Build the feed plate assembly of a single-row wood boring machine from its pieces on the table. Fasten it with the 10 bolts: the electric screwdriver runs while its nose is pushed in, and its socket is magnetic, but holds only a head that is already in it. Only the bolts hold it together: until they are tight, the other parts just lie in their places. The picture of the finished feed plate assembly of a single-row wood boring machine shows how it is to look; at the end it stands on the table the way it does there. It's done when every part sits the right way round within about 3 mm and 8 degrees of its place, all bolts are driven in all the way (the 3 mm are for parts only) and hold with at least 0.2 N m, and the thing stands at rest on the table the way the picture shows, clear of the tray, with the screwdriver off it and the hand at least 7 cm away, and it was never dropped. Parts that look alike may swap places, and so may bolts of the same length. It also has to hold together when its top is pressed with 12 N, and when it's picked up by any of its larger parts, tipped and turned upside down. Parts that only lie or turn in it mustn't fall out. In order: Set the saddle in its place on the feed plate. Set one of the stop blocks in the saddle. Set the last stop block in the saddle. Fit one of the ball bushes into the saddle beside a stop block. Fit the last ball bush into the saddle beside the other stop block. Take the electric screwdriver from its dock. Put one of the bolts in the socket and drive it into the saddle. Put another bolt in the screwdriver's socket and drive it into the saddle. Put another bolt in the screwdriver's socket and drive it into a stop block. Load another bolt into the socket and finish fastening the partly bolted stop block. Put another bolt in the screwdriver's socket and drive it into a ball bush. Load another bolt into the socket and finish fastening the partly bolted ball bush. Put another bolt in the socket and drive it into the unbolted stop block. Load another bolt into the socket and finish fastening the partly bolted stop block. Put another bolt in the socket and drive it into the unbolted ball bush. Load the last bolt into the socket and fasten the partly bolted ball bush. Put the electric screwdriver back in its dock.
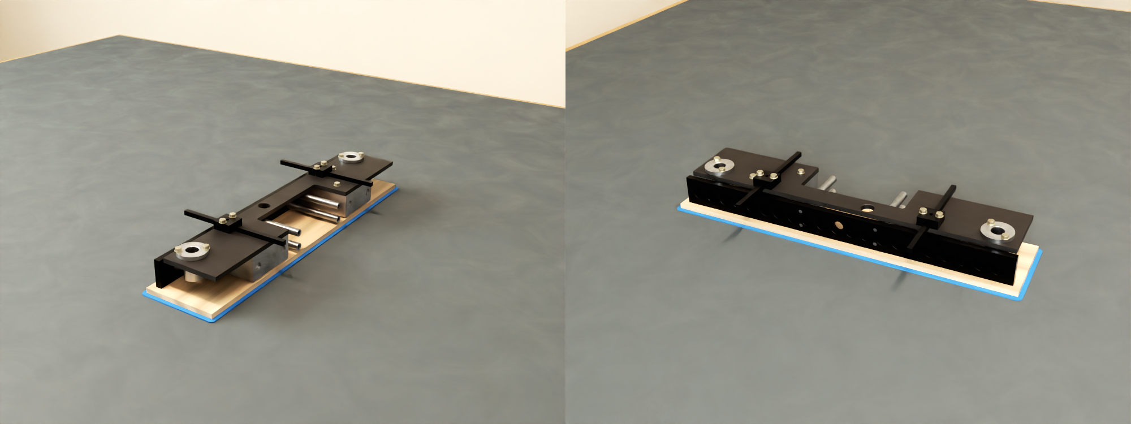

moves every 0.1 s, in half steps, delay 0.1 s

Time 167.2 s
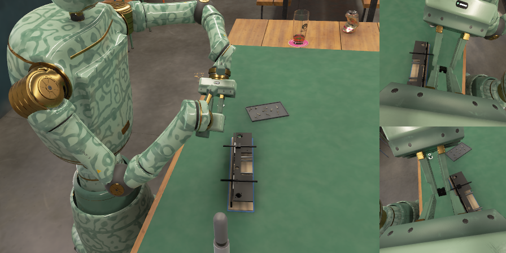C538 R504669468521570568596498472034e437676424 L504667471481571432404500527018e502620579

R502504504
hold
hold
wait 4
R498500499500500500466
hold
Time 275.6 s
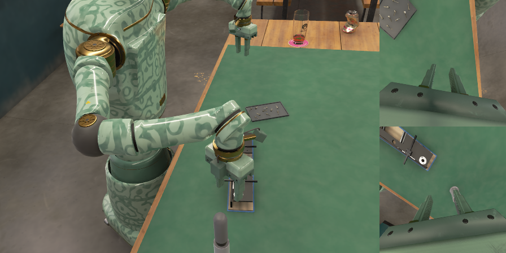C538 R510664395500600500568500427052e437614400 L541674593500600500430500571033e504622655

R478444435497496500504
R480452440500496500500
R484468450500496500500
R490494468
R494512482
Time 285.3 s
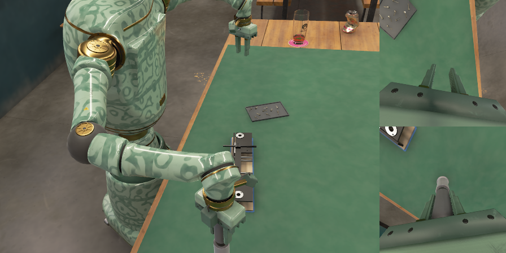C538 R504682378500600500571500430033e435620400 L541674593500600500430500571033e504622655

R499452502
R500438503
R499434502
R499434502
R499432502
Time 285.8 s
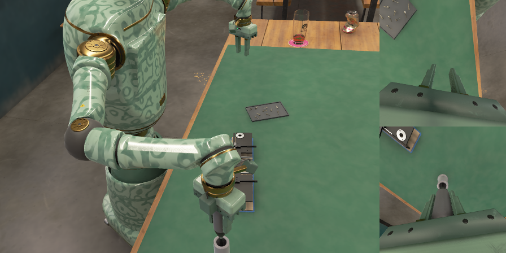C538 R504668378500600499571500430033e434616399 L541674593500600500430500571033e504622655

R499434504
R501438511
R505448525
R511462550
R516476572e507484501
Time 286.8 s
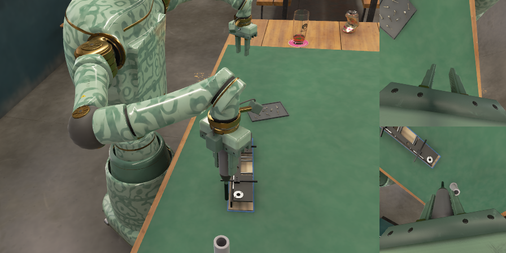C538 R511650407500600499571499430033e442609400 L541674593500600500430500571033e504622655

R520492602
R521494600
R521492600
R523492599
R523492599
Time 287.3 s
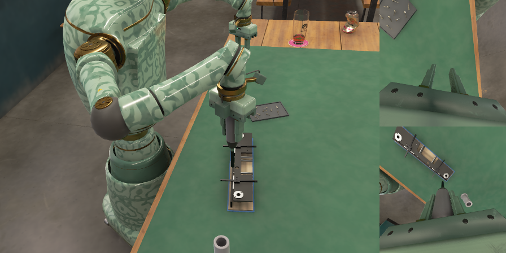C538 R517648435500600499571499430033e455606405 L541674593500600500430500571033e504622655

R520492599
R518492598
R520492599
R521492600
R521490592
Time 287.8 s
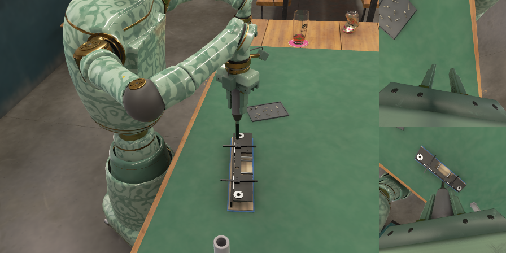C538 R523647462500600499571499430033e473601416 L541674593500600500430500571033e504622655

R518492582
R512494559
R507494536
R503496515
hold
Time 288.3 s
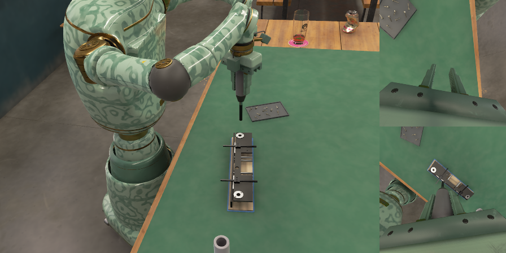C538 R527645479500600499571499430033e482599424 L541674593500600500430500571033e504622655

hold
hold
hold
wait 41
L498500499500500500497
L503504490500498500500
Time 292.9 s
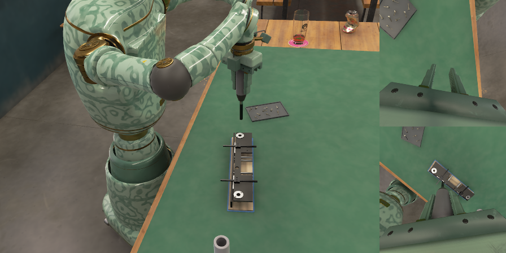C538 R527646479500600499571500430033e482599424 L541674593500600500430500571030e504622655

L509510476500494500496
L520518457500488500500
L528526437500484500495
L532530426498482499500
L535532420498480499496
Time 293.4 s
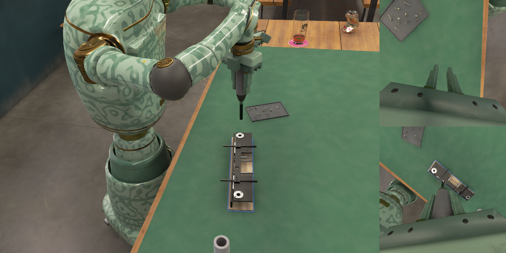C538 R527646479500600499571499430033e482599424 L547680579500600500422500562021e515628644

L535532420498478499500
L535534420500480497495
L535534420500480497500
L536532418498480499497
L536532421498480499500
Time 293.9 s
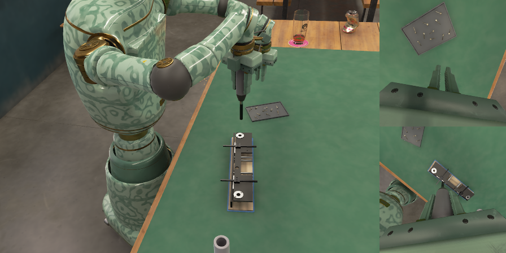C538 R527646479500600499571499430033e482599424 L557690557499600500411499546007e526635622

L536534421500480497500
L530538434500482497500
L522542451498488499500
L512544473498494499500
L504542488
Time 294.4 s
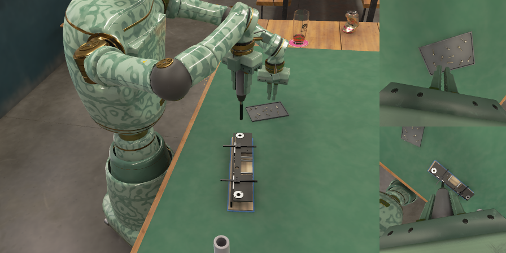C538 R527646478500600499571500430033e482599424 L564701541499600501406499533007e529641604

L500534497500498497500
L498524499
L502510501498500499500
hold
hold
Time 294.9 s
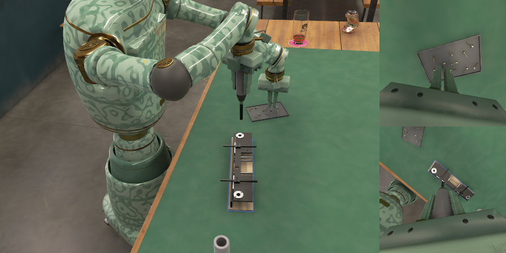C538 R527646479500600499571500430033e482599424 L564707541500600500405500533007e528644603

hold
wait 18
L497500500500512500500
L497502500500526500500
L500504500500532500500
L500504500500532500500
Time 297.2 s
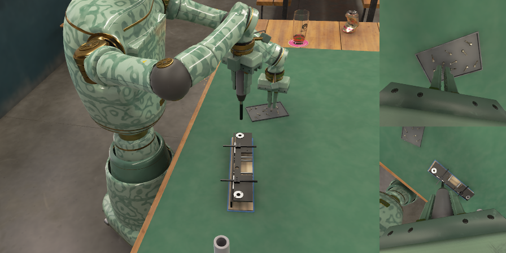C538 R527646479500600499571500430033e482599424 L564707541500600500410500544007e528644603

L500506500500520500500
L500506500500508500500
L498508499
L498508499
L499506502
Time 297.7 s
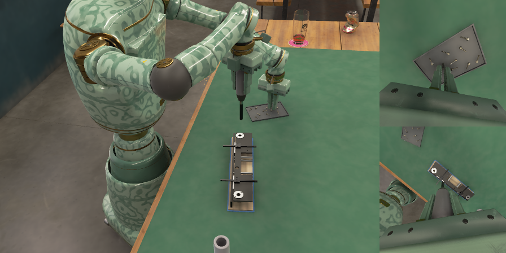C538 R527646479500600499571500430033e482599424 L564709541500600500417500556007e527645602

L499504502
L497504500
L498502499
L498504499
L500506500
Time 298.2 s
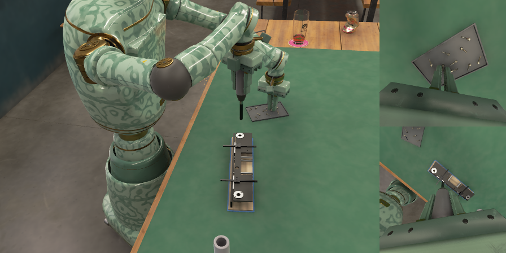C538 R527645479500600499571499430033e482599424 L564711541500600500417500555007e527646602

L500498500
hold
hold
L497498500
hold
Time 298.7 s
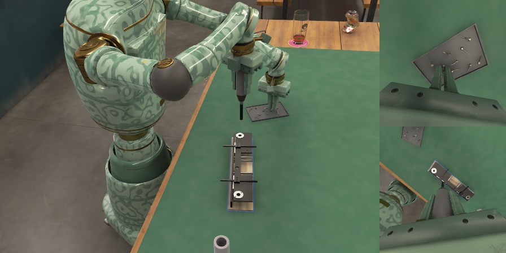C538 R527646478500600499571500430033e482599424 L564710541500600500417500555007e527646602

hold
hold
hold
L499500502500500500492
hold
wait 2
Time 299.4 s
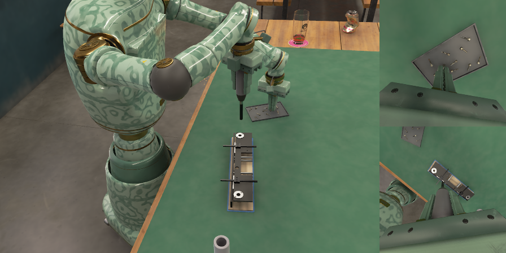C538 R527645478500600499571500430033e482599424 L564711541500600500417500555001e527646602

hold
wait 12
R501496506 L498496499
R503494518 L498488499
R508490535 L498476499498500499500
R513486554 L494462498493498499500
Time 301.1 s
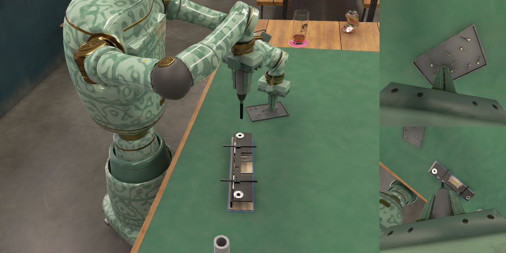C538 R528645481500600499571500430033e484598427 L564709540500600500417500556001e528645603

R518484569 L487456487482494503500
R522486575 L474458471464490509500
R521490572 L462464458447486514500
R518496564 L452466448435482519500
R514502555 L449464443427482523500
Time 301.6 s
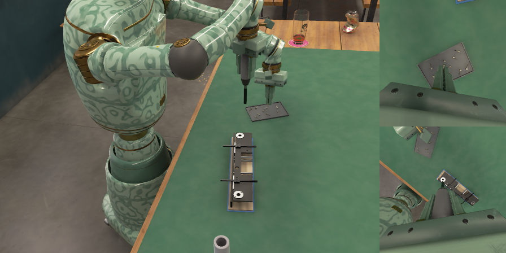C538 R534642500499600499571500430033e494594443 L558698533494595469412510546001e524647615

R512506546 L449462443426482525500
R509506536 L450462444424484526500
R507504526 L447460444425486529500
R503502515 L449458448426486530500
R501500506 L454460455432490530500e426578483
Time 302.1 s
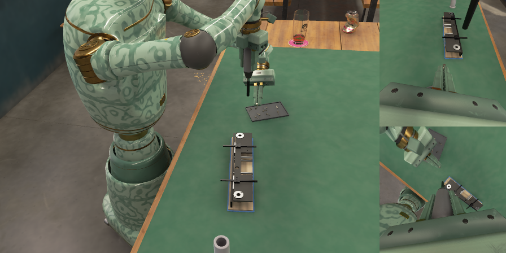C538 R537644510500600499571500430033e497595451 L544688517484550415403510524001e508664623

L461466463439492528500
L473474473455494520500
L483484483471498513500
L489494494
L494498498496500502500
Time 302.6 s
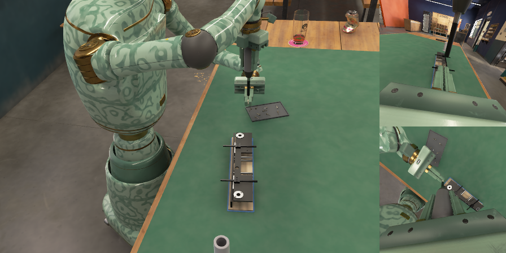C538 R537645510500600499571500430033e497595451 L536681510483507402401499517001e496676617

hold
hold
hold
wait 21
R496504499
R494512498
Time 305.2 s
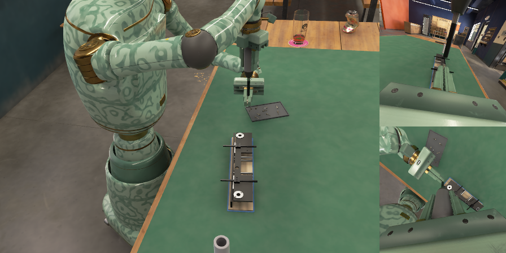C538 R537645510500600499571499430033e497595451 L536680510483507402401499517001e495676617

R495516496e502520494
R496512499
R497508500 L500498500
R499504502
R500504500
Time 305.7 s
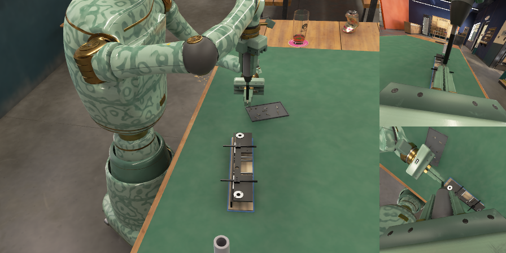C538 R536649510500600499571499430033e498599450 L536680510483507402401499517001e496676617

hold
R497504500
R497508500
R497510500
R499510502
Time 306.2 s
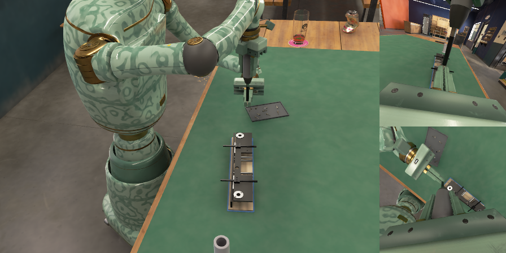C538 R536650510500600499571499430033e498600450 L536681510483507402401499517001e496676617

R499510502
R497508500
hold
R500504500
R499500502
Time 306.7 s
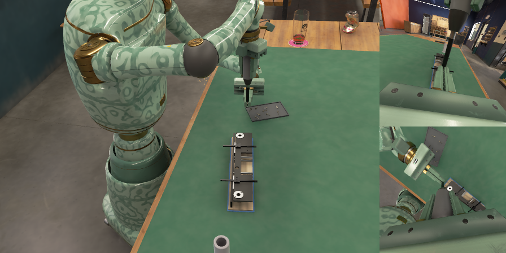C538 R536651510500600499571499430033e498600450 L536681510483507402401499517001e496676617

R499496502
R497496500
R497496500
hold
hold
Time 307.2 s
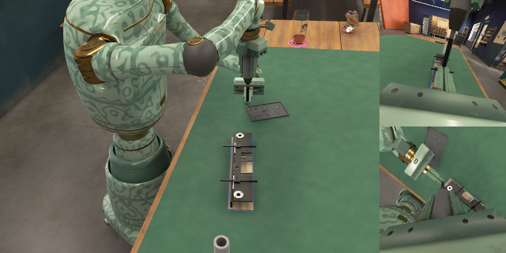C538 R536650510500600499571499430033e498600450 L536680510483507402401499517001e496676617

hold
hold
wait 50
L499498502500500500514
L499498502500500500510
hold
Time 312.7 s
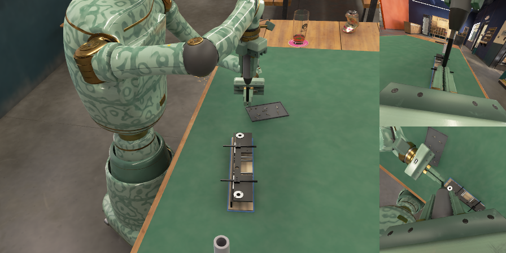C538 R536650510500600499571499430033e498600450 L536680510483507402401499517015e496676617

L498500499
R500494500
R500488500 L499500502
R498480496 L499498504
R493474484 L498498509
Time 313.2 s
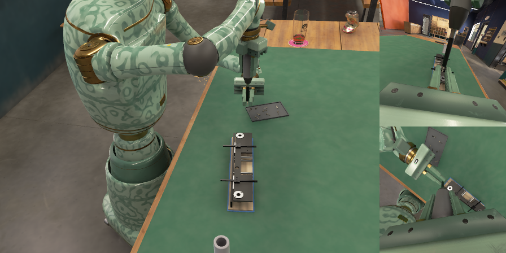C538 R536649510500600499571500430033e497598450 L536681510483507402401499517011e495676617

R490474468 L500498513
R488490449 L504494521500500497500
R486510435 L507494529502500491500
R490530427 L510498532508504478500
R492542424 L514502530513506462500
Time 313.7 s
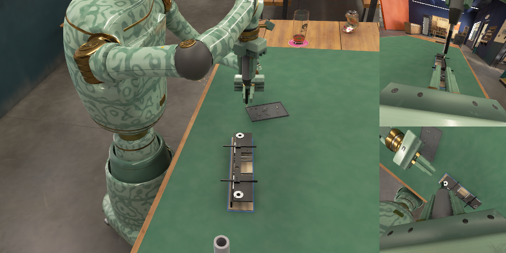C538 R534648497500600500571499430033e492600437 L537680516483509402402504517011e496674622

R494546425 L521508522518510443500
R494548428 L524514512521516430500
R495548434 L526518509524522424500
R496546445e474542469 L526518509525528425503
R498542465 L527516512525532428500
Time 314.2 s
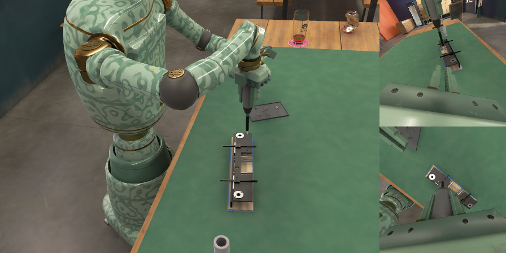C538 R532662477500600500571500430033e483611424 L544683520483538409424554536013e504667622

R498536480 L527516512527536429495
R498524493 L527516512527542432500
R498514499 L527516512526546436500
L527516512527550439500
L525516513528552443500
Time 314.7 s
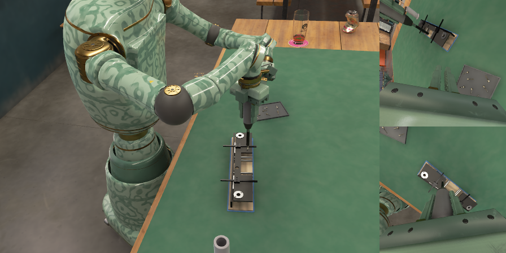C538 R532670473500600499571500430033e482616423 L552688523486568428491571570009e514660617

L525514513530556447500e531478466
L527514514530562450500
L527514514531564456500
L527512514530566460503
L527510514531568466503
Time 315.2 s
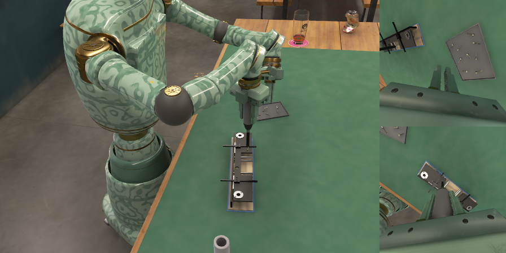C538 R532670473500600499571500430033e482616423 L559693527491590458562538568010e522653607

L527510514532570470496
L527510514534572474500
L524512515534568481500
R497498500 L521518512529558487500
L516528508520542491500
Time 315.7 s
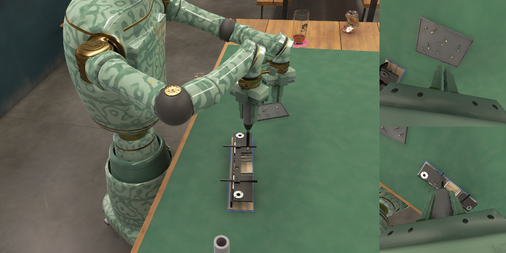C538 R532670473500600499571500430033e482616423 L567697531497600491598505518007e527647594

L508538506512524494500
L502540504505510497500
L499532502
L498520499
hold
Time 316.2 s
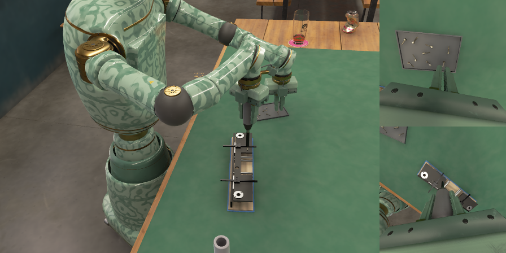C538 R532670473500600499571500430033e481616423 L569706532500600499600500502007e525650590

hold
hold
L499500502
hold
hold
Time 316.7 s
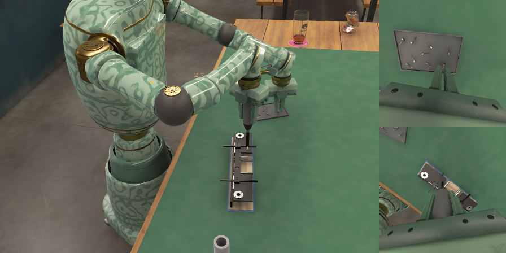C538 R532670473500600499571500430033e481616423 L569707532500600499600500502007e525650590

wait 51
R499502502
R499506502
R497506500
R497502500
R500500500
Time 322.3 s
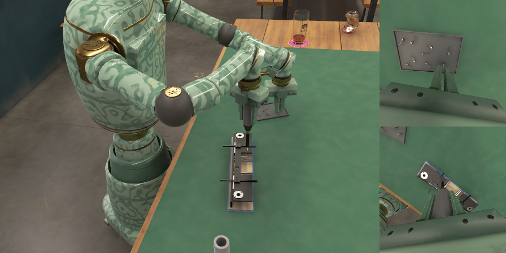C538 R532671473500600499571500430033e481617423 L569707532500600499600500502007e525650590

R502500501
R500498503
R499496504
R496496502
R494498501
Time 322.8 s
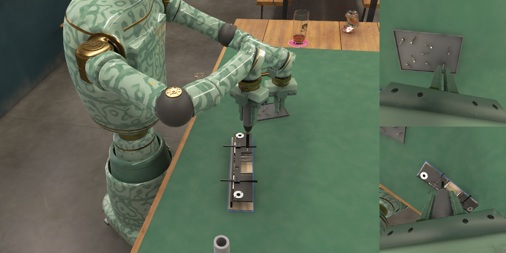C538 R532672474500600499571500430033e482617423 L569707532500600499600500502007e525650590

R496498499
R497496497
R500496497
R501498498
R503498500
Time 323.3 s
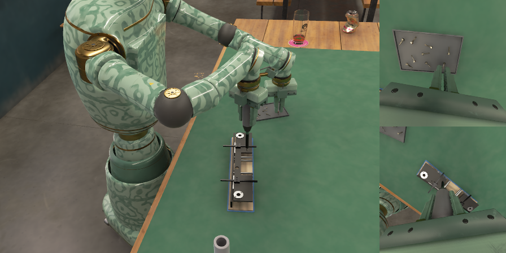C538 R532672473500600500571500430033e481617422 L569707532500600499600500502007e525650590

R503498503
R499496502
R494496501
hold
R499500502
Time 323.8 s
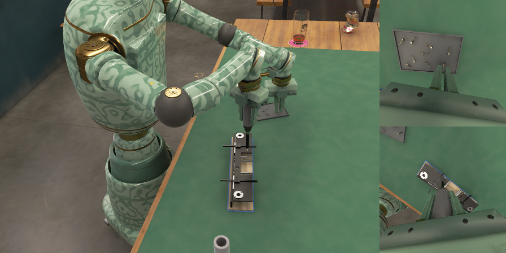C538 R532672473500600499571499430033e481617422 L569707532500600499600500502007e525650590

hold
R500500500
R500502500
R499504502
R499504502
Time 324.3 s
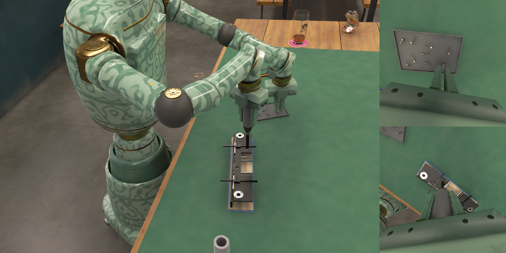C538 R532673473500600499571500430033e481618423 L569707532500600499600500502007e525650590

R499504502
R499504502
R499506502
R497508500
R497508500
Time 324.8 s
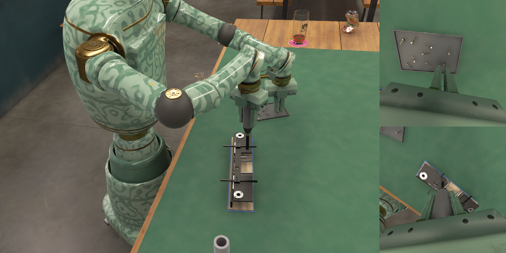C538 R532674474500600499571499430033e482618423 L569707532500600499600500502007e525650590

R500496500
hold
hold
hold
hold
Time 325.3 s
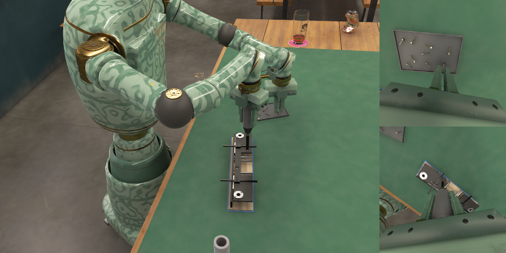C538 R532674473500600499571500430033e482618423 L568707532500600499600500502007e525650590

hold
hold
hold
R499502502
R499504502
R499506502
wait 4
R499504502
R499506502
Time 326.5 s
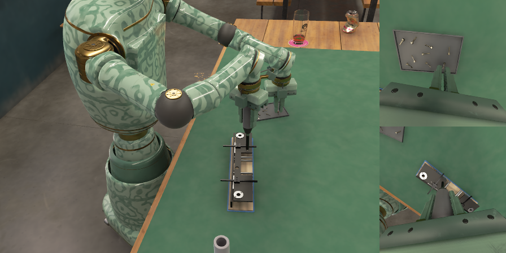C538 R532674474500600499571499430033e482618423 L568707532500600499600500502007e525650590

R499508502
hold
L500500500500498500500
L501504498500494500500
R500508500 L501508498500492500500
